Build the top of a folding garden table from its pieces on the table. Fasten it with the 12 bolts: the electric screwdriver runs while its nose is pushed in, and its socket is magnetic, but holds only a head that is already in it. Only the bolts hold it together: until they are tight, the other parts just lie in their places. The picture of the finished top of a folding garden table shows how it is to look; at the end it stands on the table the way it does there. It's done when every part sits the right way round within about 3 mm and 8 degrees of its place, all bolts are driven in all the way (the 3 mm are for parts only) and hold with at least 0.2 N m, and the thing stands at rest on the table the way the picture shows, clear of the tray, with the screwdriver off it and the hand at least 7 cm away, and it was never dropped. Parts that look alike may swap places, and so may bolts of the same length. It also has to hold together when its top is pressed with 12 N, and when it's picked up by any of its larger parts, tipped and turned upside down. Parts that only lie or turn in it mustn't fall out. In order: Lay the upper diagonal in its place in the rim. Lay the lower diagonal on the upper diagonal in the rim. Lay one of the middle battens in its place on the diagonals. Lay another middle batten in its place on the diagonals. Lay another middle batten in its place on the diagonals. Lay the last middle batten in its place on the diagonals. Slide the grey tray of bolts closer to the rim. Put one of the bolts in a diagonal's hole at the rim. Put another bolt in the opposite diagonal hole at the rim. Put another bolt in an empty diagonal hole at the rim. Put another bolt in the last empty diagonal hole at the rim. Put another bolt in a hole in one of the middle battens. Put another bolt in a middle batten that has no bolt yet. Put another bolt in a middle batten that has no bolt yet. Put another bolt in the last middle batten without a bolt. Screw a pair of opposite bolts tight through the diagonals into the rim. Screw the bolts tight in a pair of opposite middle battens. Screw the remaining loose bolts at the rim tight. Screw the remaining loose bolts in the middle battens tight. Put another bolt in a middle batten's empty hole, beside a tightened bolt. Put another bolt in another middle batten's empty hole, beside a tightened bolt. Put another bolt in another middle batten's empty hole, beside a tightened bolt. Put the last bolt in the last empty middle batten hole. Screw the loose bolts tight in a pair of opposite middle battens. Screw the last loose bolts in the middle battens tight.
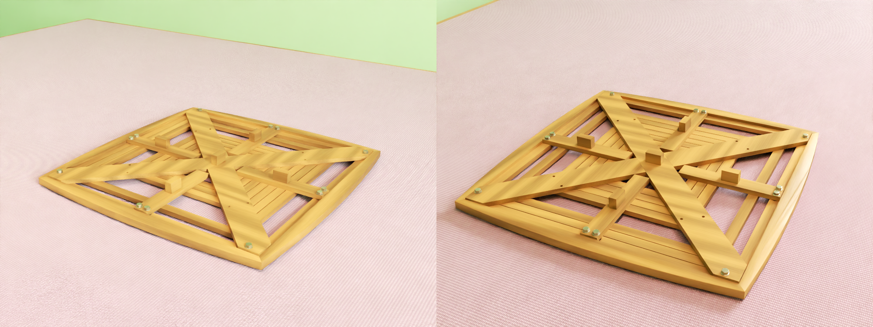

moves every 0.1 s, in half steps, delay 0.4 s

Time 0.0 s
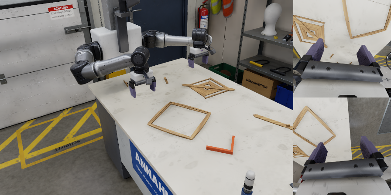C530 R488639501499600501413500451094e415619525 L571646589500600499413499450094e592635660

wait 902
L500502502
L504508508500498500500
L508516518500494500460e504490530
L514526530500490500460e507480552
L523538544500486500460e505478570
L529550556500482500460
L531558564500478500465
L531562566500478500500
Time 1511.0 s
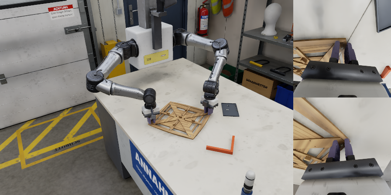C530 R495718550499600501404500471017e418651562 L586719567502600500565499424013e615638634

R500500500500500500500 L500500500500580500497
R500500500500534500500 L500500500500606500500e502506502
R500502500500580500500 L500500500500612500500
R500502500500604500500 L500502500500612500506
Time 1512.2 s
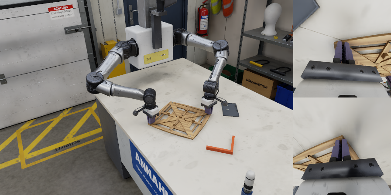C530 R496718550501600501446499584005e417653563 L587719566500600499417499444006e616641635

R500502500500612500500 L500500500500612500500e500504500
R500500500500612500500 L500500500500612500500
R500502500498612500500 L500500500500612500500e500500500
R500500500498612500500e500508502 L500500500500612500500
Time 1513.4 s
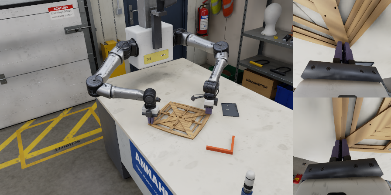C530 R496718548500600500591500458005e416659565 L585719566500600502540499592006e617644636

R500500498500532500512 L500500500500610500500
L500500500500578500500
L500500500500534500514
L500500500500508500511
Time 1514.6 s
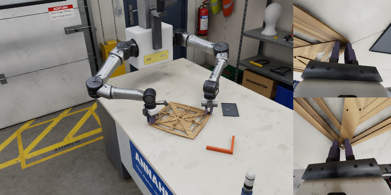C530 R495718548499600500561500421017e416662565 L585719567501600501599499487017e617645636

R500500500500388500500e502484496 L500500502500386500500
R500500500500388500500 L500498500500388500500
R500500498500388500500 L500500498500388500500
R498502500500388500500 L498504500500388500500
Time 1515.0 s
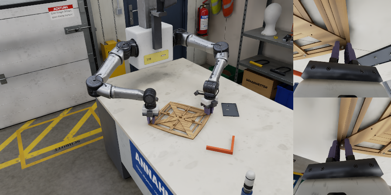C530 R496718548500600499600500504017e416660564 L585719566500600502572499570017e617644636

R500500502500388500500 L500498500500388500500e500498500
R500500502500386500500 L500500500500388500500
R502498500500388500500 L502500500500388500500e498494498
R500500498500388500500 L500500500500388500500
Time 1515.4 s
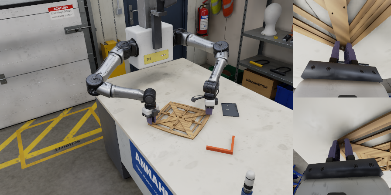C530 R496718548501600500570500571017e417657564 L585719565499600501505499600017e617643636

R500500498500388500500 L500500500500388500500
R500502500500388500500 L500502502500388500500e500496498
R500500500500388500500e502490494 L500500500500386500500
R500500500500388500500 L500498500500388500500
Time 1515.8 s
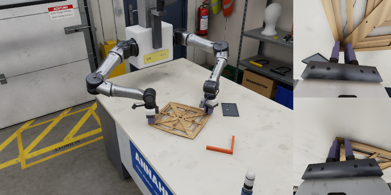C530 R496718550501600500492500600017e417655563 L586719565499600500428499569017e617642636

R500498500500388500500 L500498500500388500500e498492498
R500500500500388500500 L500500500500386500500
R500500500500390500500 L500500500500386500500e498494498
R500500500500422500500 L500502502500388500500
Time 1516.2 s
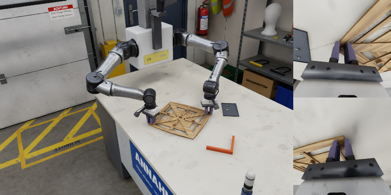C530 R496719550501600501419500559017e417653563 L587719565499600499400499490017e616642635

R500498500500466500500 L500500500500388500500e500492498
Re502498498 L500500500500388500500
L500498500500388500500
L500498498498386500500
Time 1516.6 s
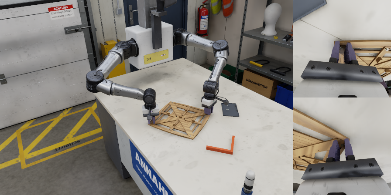C530 R495718550500600501402500478017e418651562 L587719566501600499451500413017e616640635

L500504500500388500500
L500500502500422500500
L500500500500468500500
R500500500
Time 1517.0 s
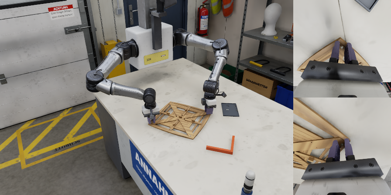C530 R495718549500600501403500474017e418650562 L586719567501600500524499403017e615638634

hold
hold
hold
hold
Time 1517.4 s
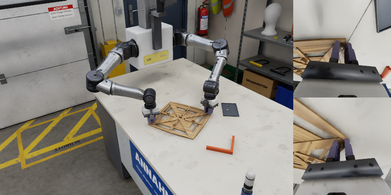C530 R495718550500600501403500475017e418650562 L586719567502600500565499424017e615639634

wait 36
R500500500500480500500
R500500500500448500500 L500500502500498500489
R500500500500428500500
R502500500500424500489
R502500500500444500500
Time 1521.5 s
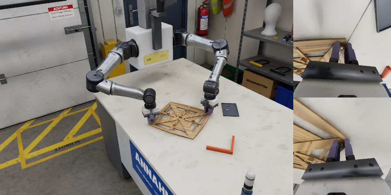C530 R495718550500600501404500473017e418650562 L586719567502600500565499424017e615639634

R500500500500476500500
hold
hold
L500500500500500500497
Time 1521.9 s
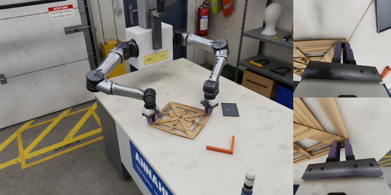C530 R495718549500600501429500429017e418650562 L586719567502600500565499424007e616639634

hold
hold
hold
hold
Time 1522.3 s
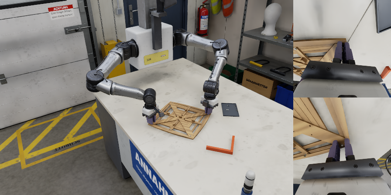C530 R495718549499600501433500425017e418650562 L586719567502600500565499424006e615639634

hold
L500500500500530500500e498496498
L500502500500576500500
R500502500500528500500 L500502500500604500500
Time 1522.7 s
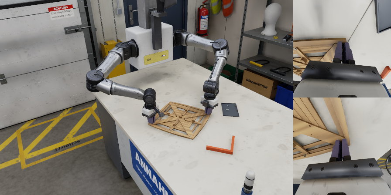C530 R495718549499600501433500426005e418650562 L586719567502600500565499424006e615639634

R500502500500574500500 L500502500500612500500e502506502
R500502500500604500500 L500502500500614500500
R500502500500614500500 L500502500500612500500
R500502500500614500500e500504500 L500502500500612500500e502504502
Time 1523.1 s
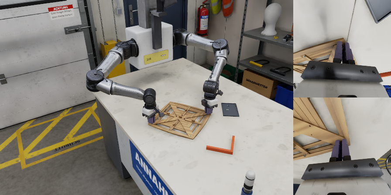C530 R495718549499600501431500427005e418649562 L586719567502600500533499406006e615639634

R500502500500612500500 L500502500500612500500
R500502500500612500500 L500502502500614500500
R500502500500614500500 L500500502500614500500e500504500
R500502500500614500500 L500500500502612500500
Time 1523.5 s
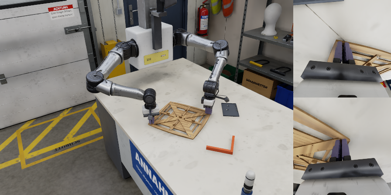C530 R495718550500600501400500496005e417652562 L587719567501600499450499413006e616641635

R502502500500612500500 L500502498500612500500
R500502500500612500500 L498502500500612500500e502504500
R500502500500612500500 L500500500500612500500
R500502500500612500500e498508502 L500500500500612500500e500502500
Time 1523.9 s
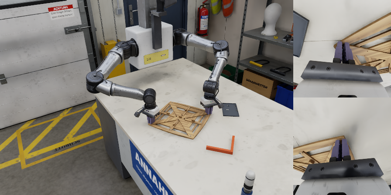C530 R496718550501600501432499573005e417652562 L587719566499600499402499482006e617641636

R500502498498612500500 L500500500500612500500
R500502498500612500500 L500500500500614500500
R500502498500612500500 L500500500500612500500e500502500
R500502498498612500500 L500500500500612500500
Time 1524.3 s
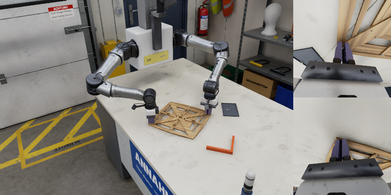C530 R496719549501600501521499598005e417656563 L586719565499600500428499570006e617643636

R500502498498612500500 L500500500500614500500
R500502500500612500500 L500500500500612500500e502500500
R500502498500612500500e500508500 L500500498500612500500
R500502498500612500500 L500500498500614500500
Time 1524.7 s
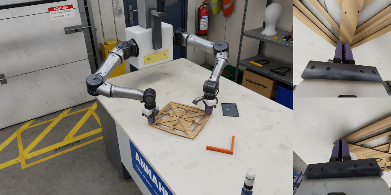C530 R496719549501600500582499557005e416657564 L585719566499600501496499600006e617643636

R500502500500612500500 L500500498498612500500
R500502500500582500500 L500500502500612500500
R500502502500536500515 L500500502500612500500e500500500
R500500502500508500511 L500500500500582502500
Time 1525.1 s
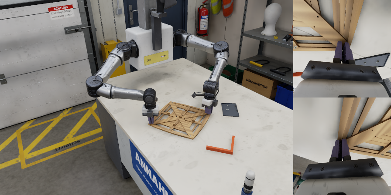C530 R496719548500600499597499476005e416660564 L585719566500600502573498568006e617643636

L500500500500536500511
L500498500500508500500
hold
R502498500500470500500 L500498500
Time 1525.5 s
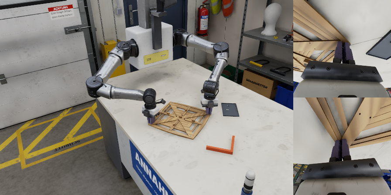C530 R495719548500600499575500434005e416661565 L585719567501600501600499492006e617644636

R502498498500424500500
R500500498500396500500 L500500500500470500500
R498500500500390500500 L498500500500424500500e500496498
R500500500500388500500e502486496 L498500500500396500500
